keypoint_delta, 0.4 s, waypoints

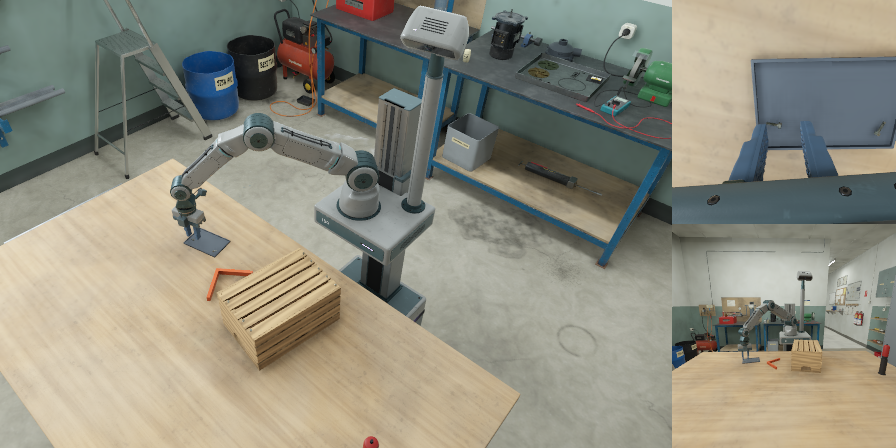R -509 1314 1339, 0 100 0, 91 0 -41, 30. Base. Camera 1351, 1 68 73, 100 -2 0

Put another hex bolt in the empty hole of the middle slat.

R500504500522500516478500484
